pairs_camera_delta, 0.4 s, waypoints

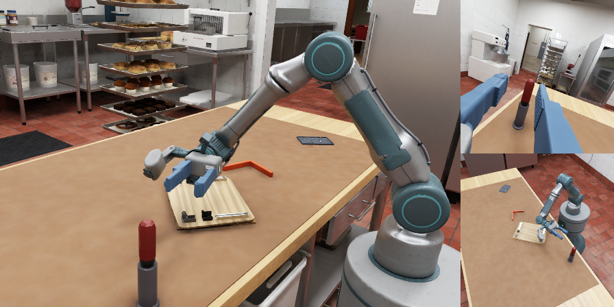R -125 65 897, -35 32 -88, -94 -18 30, 52. Base. Camera 609, 7 -93 -36

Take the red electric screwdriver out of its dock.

position x=-35 y=+110 z=-36 rotation rx=-0.2 ry=-0.8 rz=+0.1
